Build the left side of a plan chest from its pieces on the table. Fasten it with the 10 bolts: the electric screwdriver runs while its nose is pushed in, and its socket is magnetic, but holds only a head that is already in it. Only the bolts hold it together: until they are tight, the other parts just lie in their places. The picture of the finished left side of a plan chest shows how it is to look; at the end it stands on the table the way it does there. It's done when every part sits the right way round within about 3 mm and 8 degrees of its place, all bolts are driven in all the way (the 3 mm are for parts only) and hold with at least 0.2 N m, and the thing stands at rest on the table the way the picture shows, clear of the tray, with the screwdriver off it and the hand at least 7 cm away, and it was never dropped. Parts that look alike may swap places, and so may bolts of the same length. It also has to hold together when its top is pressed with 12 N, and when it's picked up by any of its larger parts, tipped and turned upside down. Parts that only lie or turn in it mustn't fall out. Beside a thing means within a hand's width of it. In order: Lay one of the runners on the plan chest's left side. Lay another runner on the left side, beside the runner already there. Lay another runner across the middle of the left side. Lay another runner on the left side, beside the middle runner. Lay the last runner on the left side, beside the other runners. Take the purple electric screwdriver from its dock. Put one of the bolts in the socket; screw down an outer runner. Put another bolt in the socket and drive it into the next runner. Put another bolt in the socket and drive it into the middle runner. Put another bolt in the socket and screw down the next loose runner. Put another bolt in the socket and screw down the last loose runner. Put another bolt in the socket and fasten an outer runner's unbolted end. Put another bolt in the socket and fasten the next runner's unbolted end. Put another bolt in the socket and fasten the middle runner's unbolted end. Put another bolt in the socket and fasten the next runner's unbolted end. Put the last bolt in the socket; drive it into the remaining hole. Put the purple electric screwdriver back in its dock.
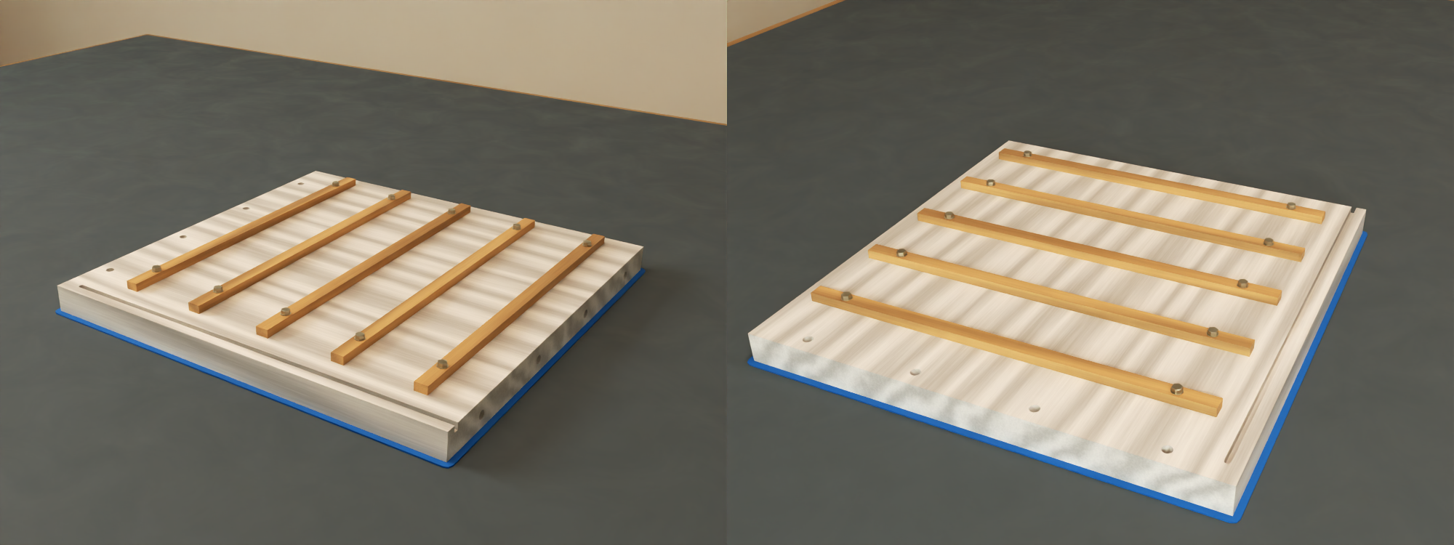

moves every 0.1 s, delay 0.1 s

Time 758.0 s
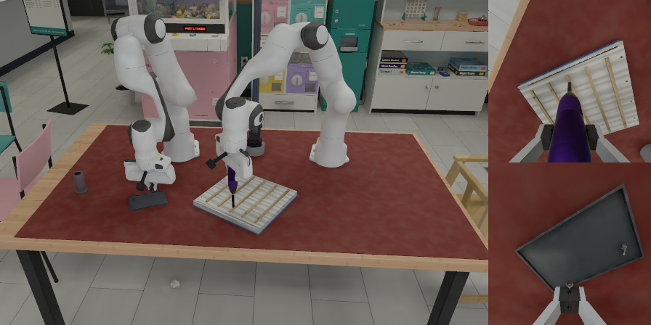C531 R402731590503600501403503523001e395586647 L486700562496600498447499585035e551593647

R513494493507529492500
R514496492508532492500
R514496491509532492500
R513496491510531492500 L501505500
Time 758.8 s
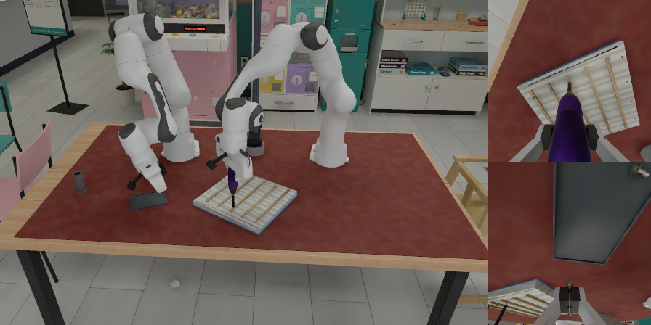C531 R413726583531594512460501592001e392587648 L486700563496600498447500585035e551594647

R512496490516529495500 L501506500
R513496490517528495500
R513497491518528495500
R513497491520528496500
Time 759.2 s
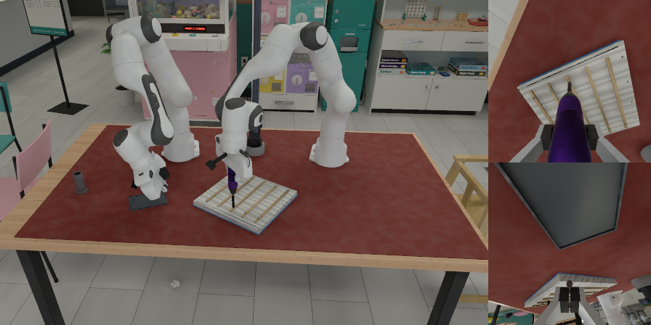C531 R418725579545588518503478598001e390589644 L486700563496600498447500585035e551594647

R513496490521527496500
R514495490522525497500
R513496491523525497500
R514497491524524498500
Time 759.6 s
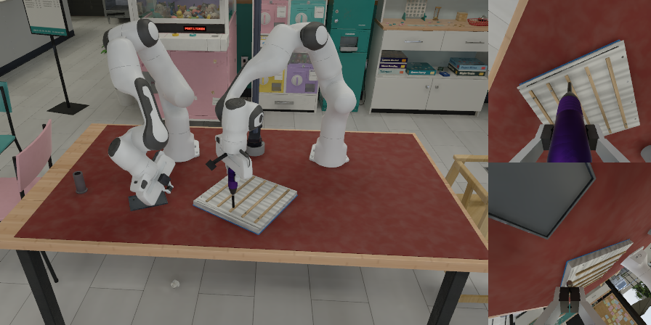C531 R424723575558578523538449577001e388593640 L486700563496600498447500585035e551594647

R513497491524524498500 L500506500
R513496491525522498500
R513495490526521498500
R514496490528520499500
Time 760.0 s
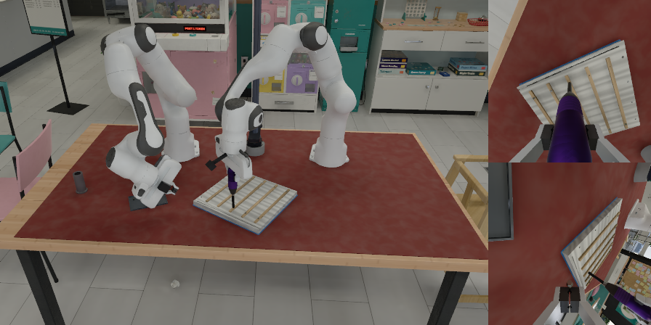C531 R430721571569567527557426535001e386596634 L485700563497600498447500585035e550594647

R513496491528519500500
R513496491529518499500e494513488
R513496491530518499500
R513496491530516500500 L500506500
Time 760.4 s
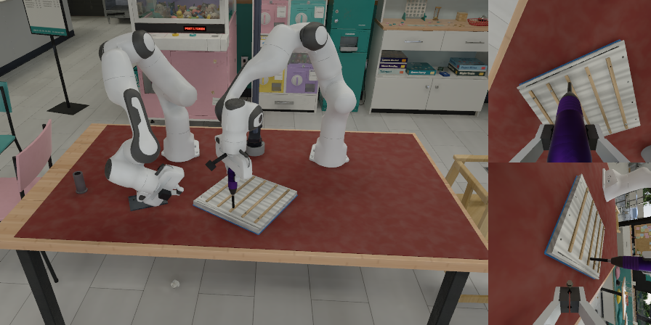C531 R436719567579553531560421484001e385601629 L485701563497600498447500585035e550594647

R513496490531514501500
R513496490532513500500 L501506500
R513496491532513500500
R513496491532512501500
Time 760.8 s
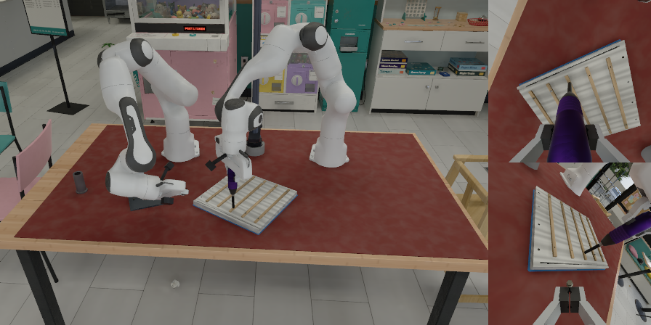C531 R441717563586538535551442437001e384607623 L485701563497600498447500585035e550594647

R513496491532510501500
R512496491530507501500
R510497492526506501500 L501506500
R508498494520504500500
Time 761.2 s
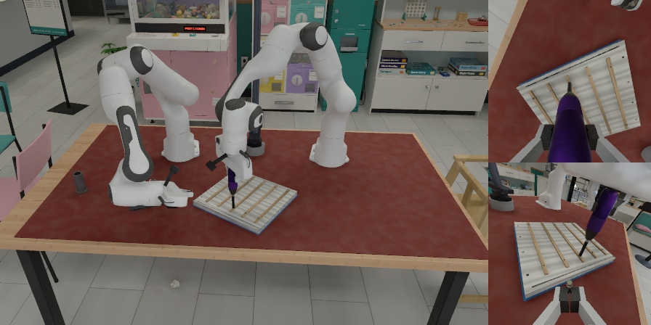C531 R447716559590523536541480411001e385613618 L486701563496600498447500585035e550594647

R505499496514503500500
L500506500
hold
R500500500
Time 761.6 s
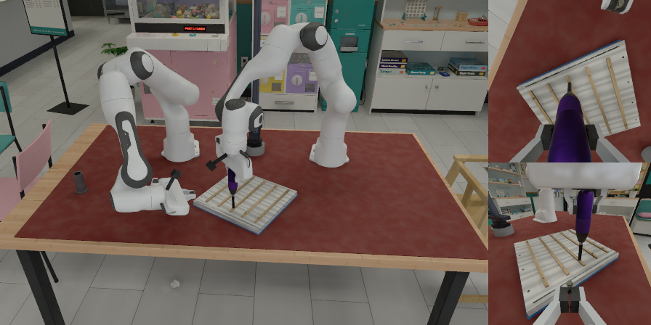C531 R449715557592516536537500407001e385616615 L485701563496600498447500585035e550594647

hold
hold
L501506500
hold
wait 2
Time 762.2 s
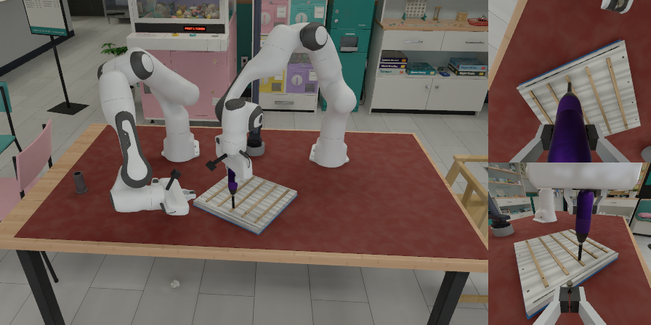C531 R449715557592516536536500407001e385616615 L486701563496600498447500585035e550594647

hold
R500500500501500500500
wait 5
L501504500
L500500499
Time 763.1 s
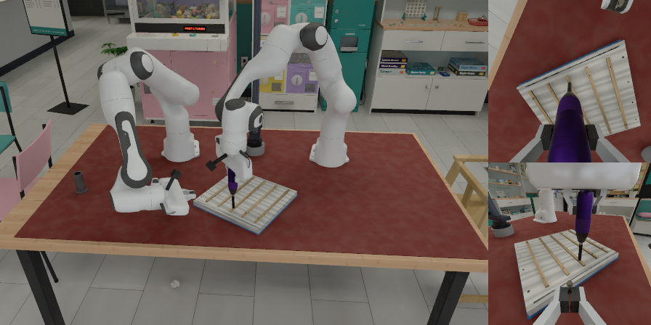C531 R449715557592516536536501407001e385616615 L486701563496600498447500585035e550594647

L500492499
L499484499
L495474499
L488466498e505496505
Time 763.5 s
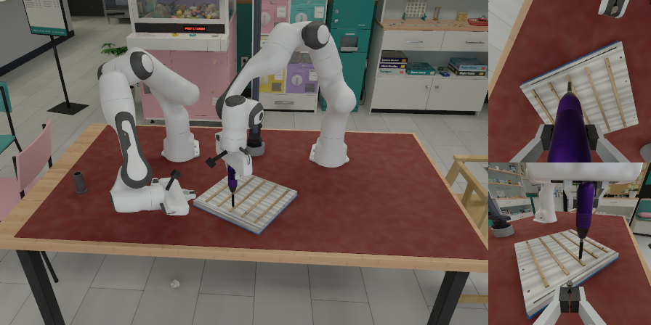C531 R449715557592516536536501407001e385616615 L485696562496600497447500585035e552593648

L478462497
L470462496
L464462495
L461463494
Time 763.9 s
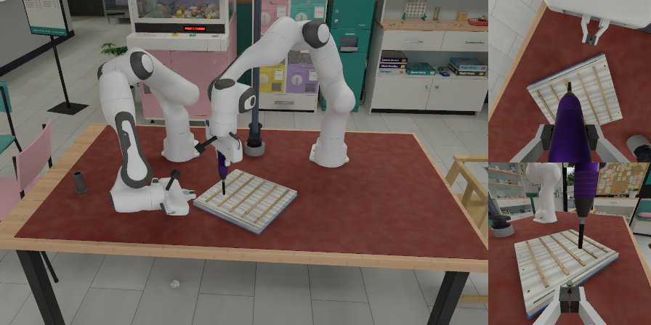C531 R449715557592516536537501407001e385616615 L475681561496600497447500585035e552592649

L460468494500500501500
L460475493
L463487494
L470498496
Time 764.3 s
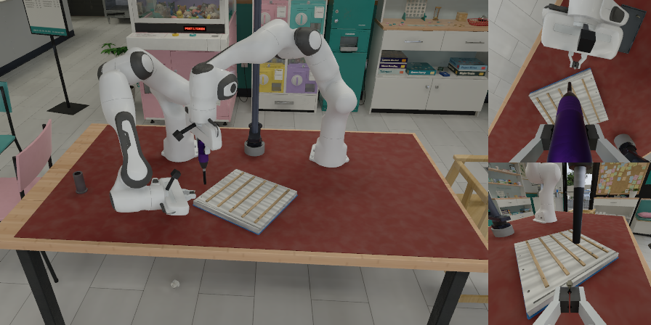C531 R449715557592516536536501407001e385616615 L458669558496600498447500585035e545599645

L480507497
L489510498
L495508499
L498504500
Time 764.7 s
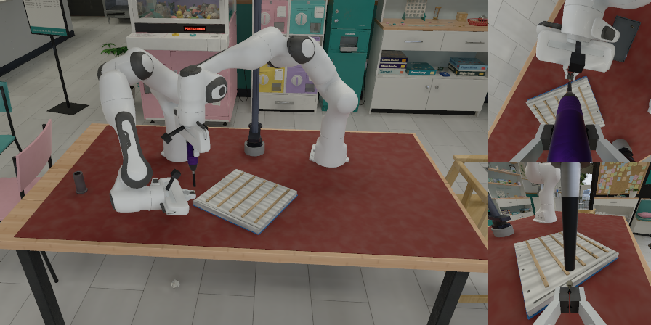C531 R449715557592516536536501407001e385616615 L450672557496600498447500585035e539606641

hold
hold
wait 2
L500499500500500499500
hold
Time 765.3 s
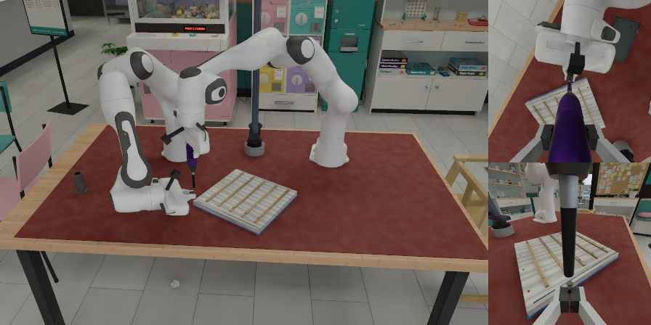C531 R449715557592516536536501407001e385616615 L450672557495600498447500585035e539607641

hold
hold
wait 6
L500500500
L500504500e497502503
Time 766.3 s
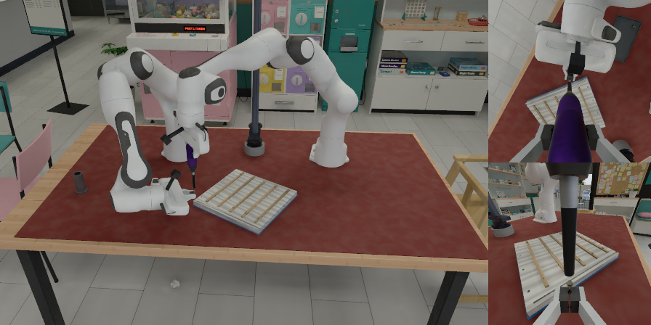C531 R449715557592516536536501407001e385616615 L450672557496600498447500585035e538607641

L500507499
L499507500
L500503500
L500501500
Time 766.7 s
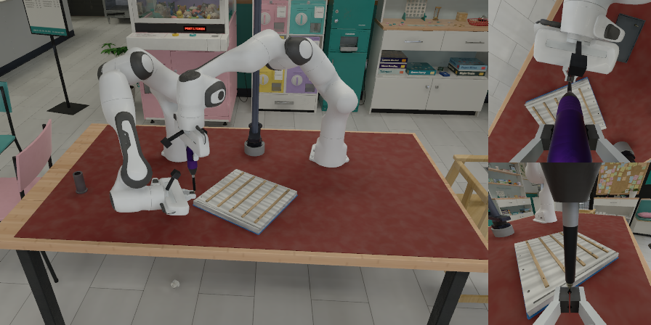C531 R449715557592516536536501407001e385616615 L450675557496600498447500585035e537608641

L500501500
hold
R500499500 L500501501
hold
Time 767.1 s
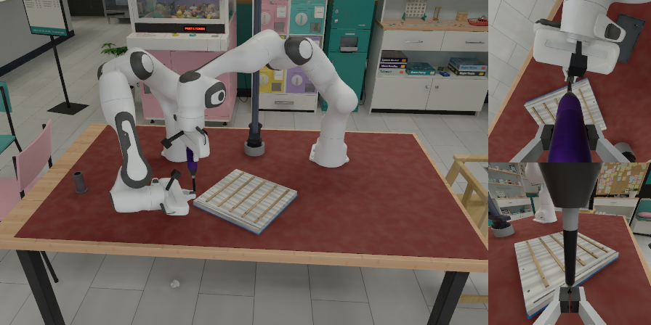C531 R449715557592516536536501407001e385616615 L450676557496600498447500585035e537608642

L500501500
hold
hold
hold
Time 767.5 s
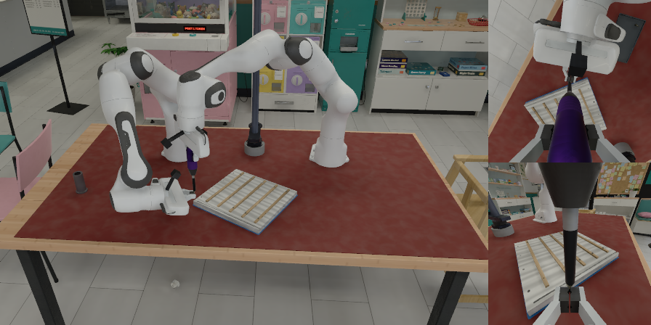C531 R449715557592516536536501407001e385616615 L450676557496600498447500585035e537608642

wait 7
L500501501500502500500
L499500501500509500500
L498500501500516500500
L499499500501518500500
L500499499501518501500
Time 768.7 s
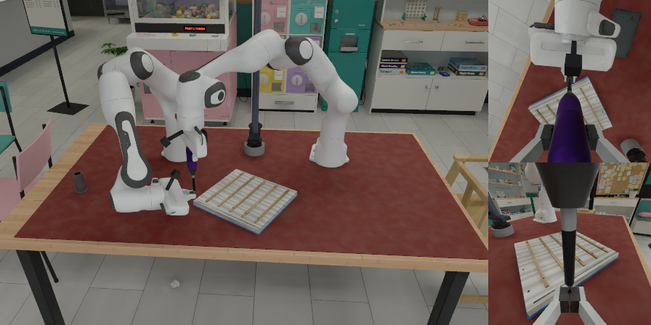C531 R449715557592516536536501407001e385616615 L450676557496600498458501591035e538608641

L502500498500518501500
L502500499500518500500
L501500500500518500500
L500500501500518500500
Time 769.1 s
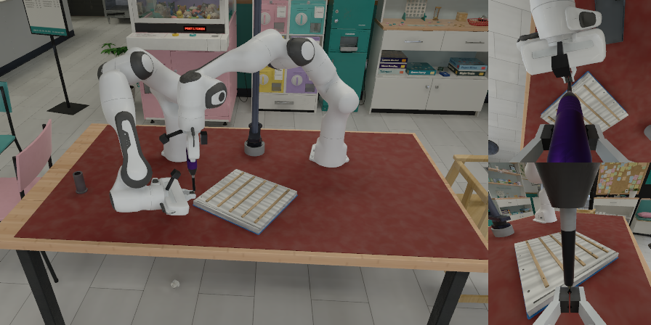C531 R449715557592516536536501407001e385616615 L450676557495600499485500599035e539607639

L499500501500518500500
L499500500500518500500
L500500498500518500500
L500500499500518500500e499502498
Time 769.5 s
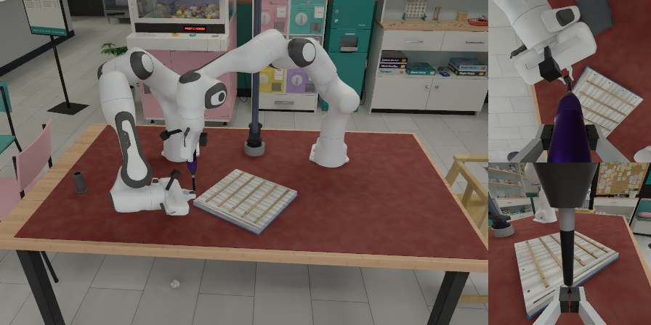C531 R449715557592516536536501407001e385616615 L450676557495600501513500599035e540607638

L500500499500518500500
L500500499500518500500
L500500499500518500500
L500501500500518500500
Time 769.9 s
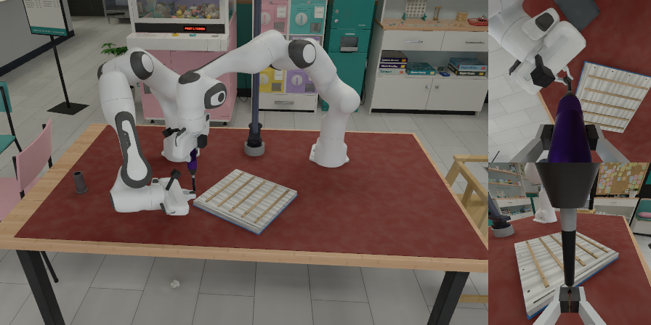C531 R449715557592516536536501407001e385616615 L450676557496600502540500592035e540608636

L500500500500518500500
L500501499500514500500
L500501500500504500500
L500502500500496500500
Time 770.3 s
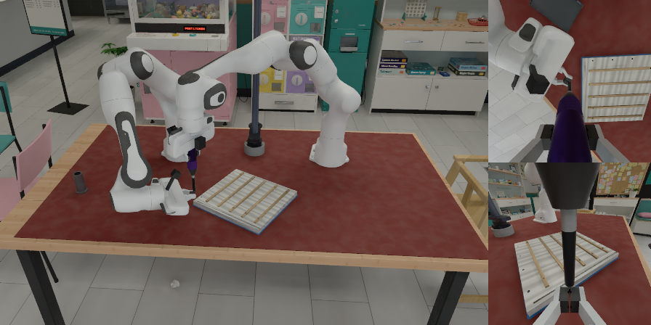C531 R449715557592516536536501407001e385616615 L450676556496600503562500578035e540608635

L500501500500495500500
hold
hold
hold
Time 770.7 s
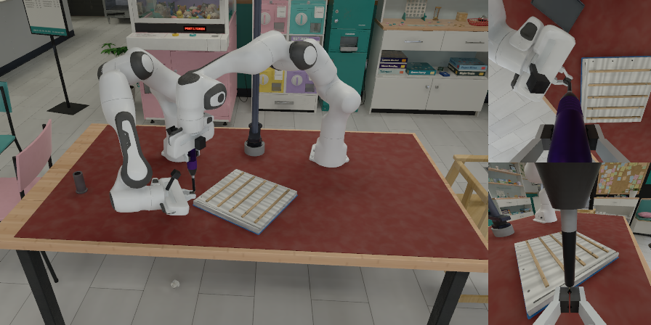C531 R449715557592516536536501407001e385616615 L450676556496600503559500581035e540608635

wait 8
L501501500500495500500
L501500500500488500500
L501499501500483500500
L500500502500482499500
L499500502500483499500e496501506
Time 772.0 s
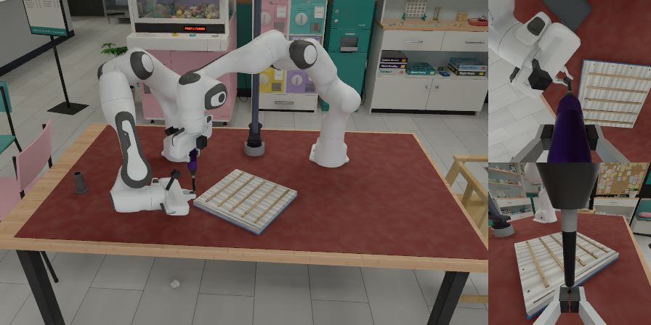C531 R449715557592516536537501407001e385616615 L450676556495600502545500589035e540608636

L499500500500483499500
L500500499500483500500
L501500499500483500500
L501500500500483500500
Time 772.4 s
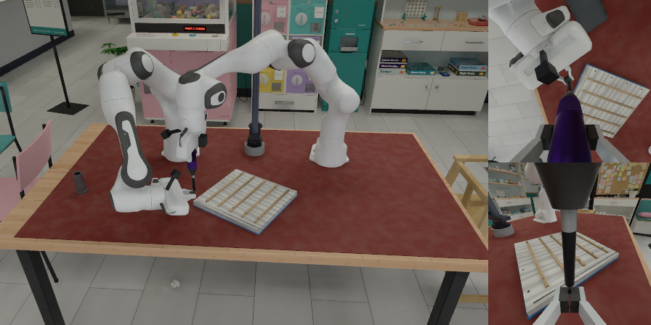C531 R449715557592516536536501407001e385616615 L450676557495600501520500598035e539608638

L501500501500483500500
L500500501500483500500
L499499501500483499500
L499499500500483499500
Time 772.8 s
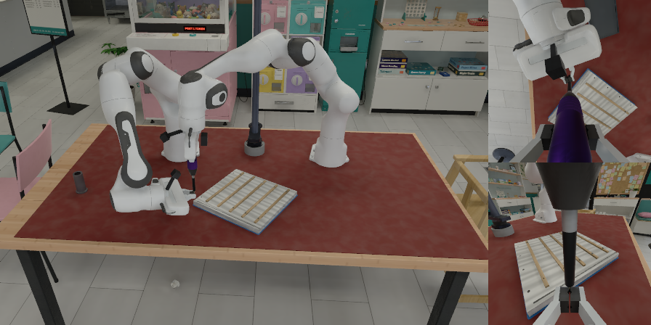C531 R449715557592516536537501407001e385616615 L450676557495600500494500600035e539607639

L499498500500483500500
L500499501500484500500
L500499501500484500500
L500499501500483500500e496501506
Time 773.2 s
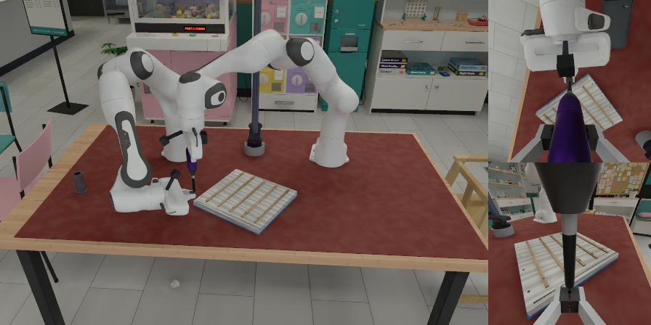C531 R449715557592516536537501407001e385616615 L450676557496600498468500595035e538608640

L500499501501483500500
L499500501
L500500500500502500500
L500500500500506500500
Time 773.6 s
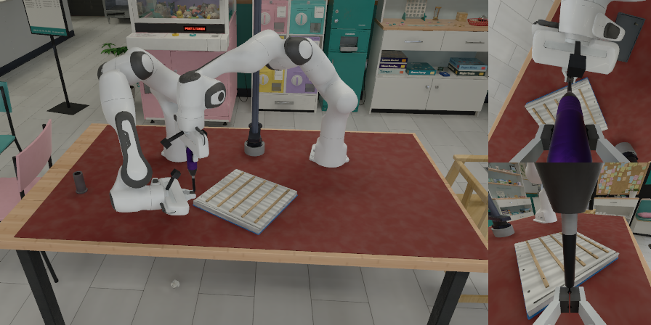C531 R449715557592516536537501407001e385616615 L450676557496600497449500586035e537608642

hold
L500500500
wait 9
L500498500
L500495500
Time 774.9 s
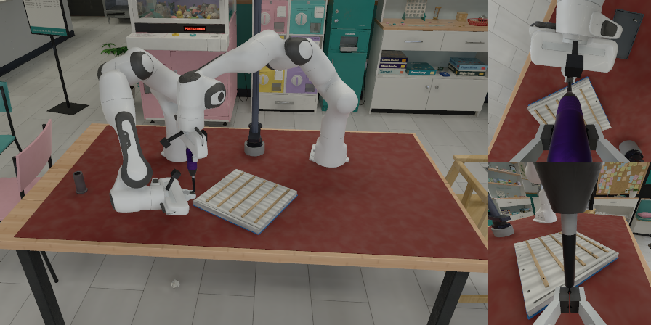C531 R449715557592516536537501407001e385616615 L450676557496600497453500588035e537608641

L500491500
L500488500
L500489500
hold
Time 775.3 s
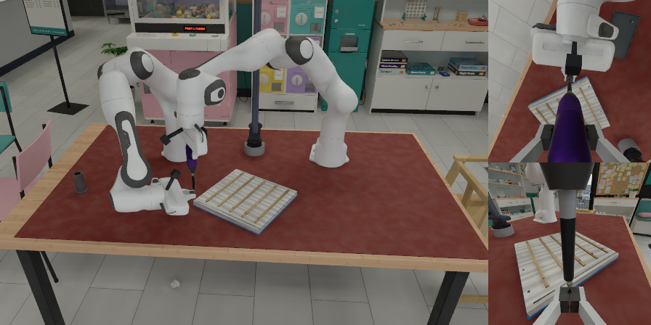C531 R449715557592516536536501407001e385616615 L450673557496600497453500588035e538608641

R500501500 L501499500
hold
hold
hold
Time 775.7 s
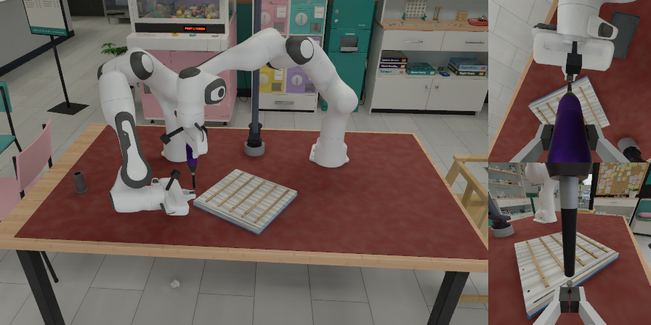C531 R449715557592516536536501407001e385616615 L450673557496600498453500588035e538607641

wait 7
L499502500
L499506500
L499507499
R500499500 L499504499
L500502499
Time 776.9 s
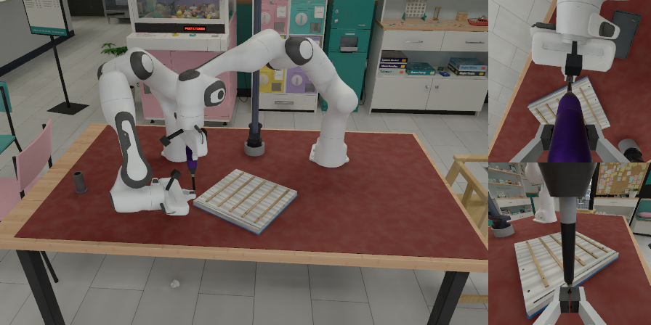C531 R449715557592516536536501407001e385616615 L450675557496600498453500588035e537608641

L500501500
L500501500
L500502500
L500502500
L500502500
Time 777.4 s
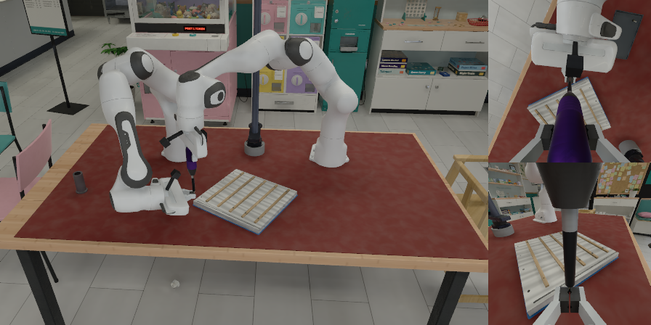C531 R449715557592516536536501407001e385616615 L450676557496600498453500588035e537608641

hold
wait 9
L500501501500502500500
L501501502500508500500
L502500502500514500500
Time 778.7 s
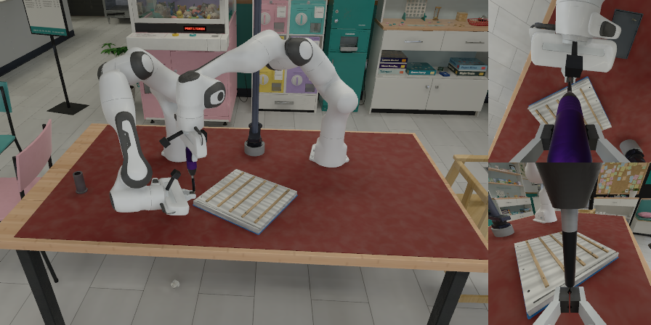C531 R449715557592516536536501407001e385616615 L450676557496600498456500590035e537608641

L501500501501517500500
L500500499501518500500
L499500498501517500500
L499500498500517500500
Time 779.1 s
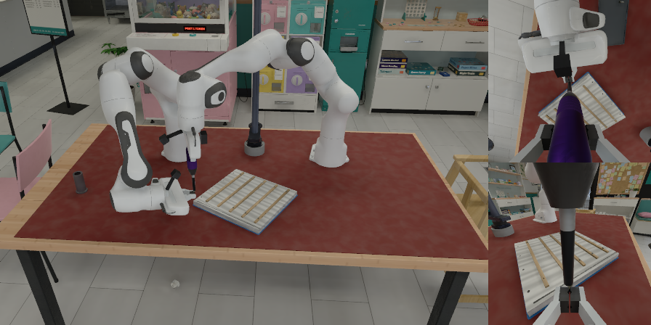C531 R449715557592516536537501407001e385616615 L450676557496600499480500598035e538608640

L500500498500517501500
L501500499500517501500
L502500500500517500500
L500500501500517500500e499500501
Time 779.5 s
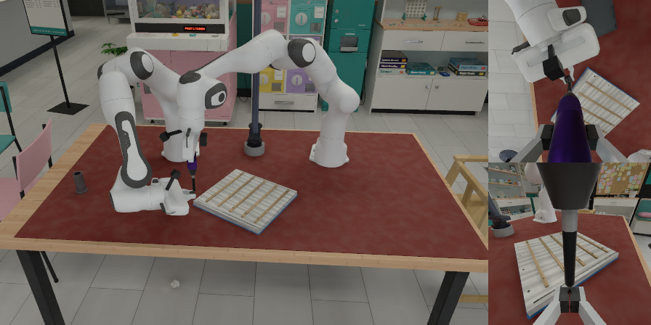C531 R449715557592516536536501407001e385616615 L450676557495600501506500600035e539608638

L500500500500517500500
L500500500500517500500
L500500500500517500500
L499500499500517500500
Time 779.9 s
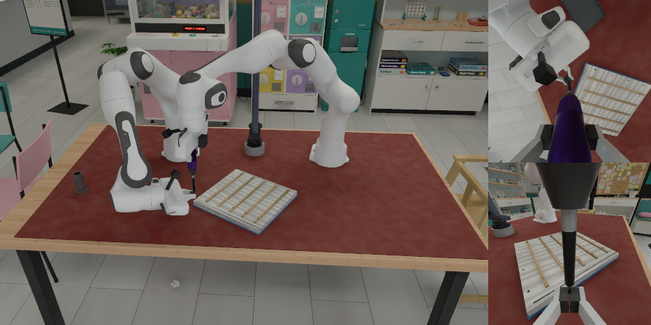C531 R449715557592516536536501407001e385616615 L450676557495600501532500595035e539608637

L499500499501517500500
L499500499500517500500
L499501500500517500500
L500501500500514500500
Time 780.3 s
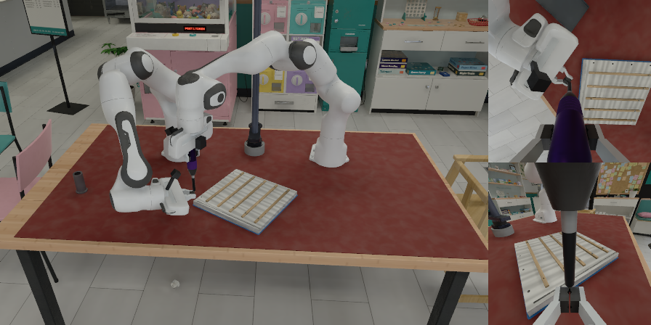C531 R449715557592516536537501407001e385616615 L450676556496600503556500583035e540609635

L500500500500503500500
L500500500500495500500
hold
hold
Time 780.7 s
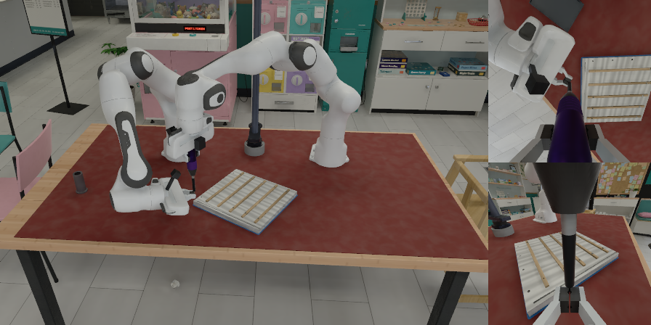C531 R449715557592516536537501407001e385616615 L449676556497600503559500581035e540609635

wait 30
R500500500500500500514
R500500500500500500508
hold
hold
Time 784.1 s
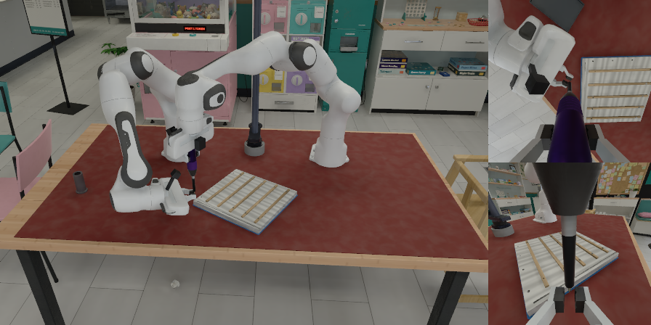C531 R449715557592516536537501407015e385616615 L449677556497600503559499581035e540609635

hold
hold
R500500500500500500504
hold
R500500500500500500515
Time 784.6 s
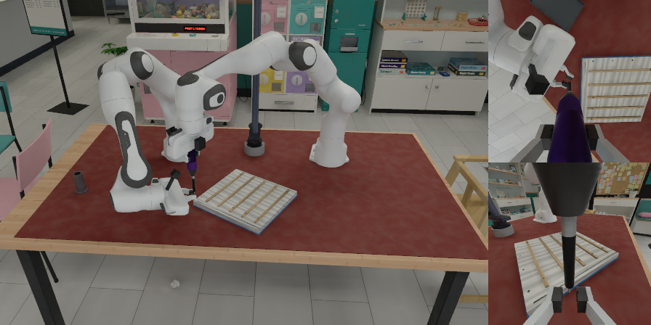C531 R449715557592516536536501407010e385616615 L449677556497600503559500581035e540609635

hold
R498500499500500500486
R495500498
R489499496498500500500 L503501502
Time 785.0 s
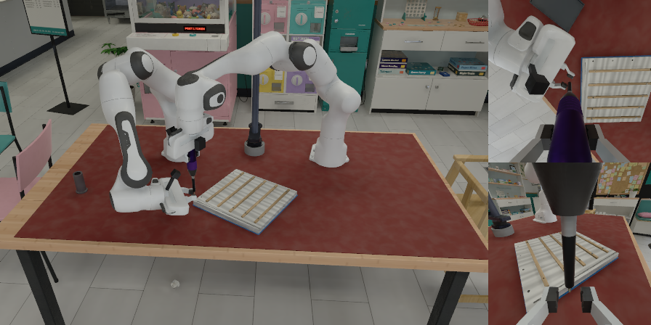C531 R449715557592516536537501407025e385616615 L449676556497600503559500581035e540609635

R484498495496500499500e492502503 L508504504
R481498493491499499490 L516508509500501500500
R482500492484497498500 L525512515500502500500
R484500491477495498500 L532517519500503500500
